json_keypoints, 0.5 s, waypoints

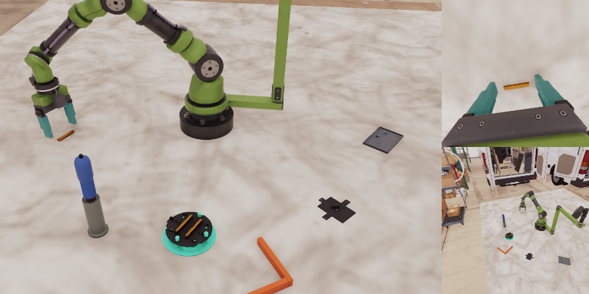R 111 -433 30, 4 9 -99, -90 44 0, 80. Camera 1184 208 787, -80 -11 -59, -13 99 0
{"arm": {"points": [106.2, -444.1, 148.9, 156.1, -455.0, 29.5, 66.7, -411.3, 29.6]}}

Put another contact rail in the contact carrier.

{"arm": {"points": [106.9, -441.1, 132.4, 154.2, -451.1, 13.0, 70.2, -410.0, 12.9]}}
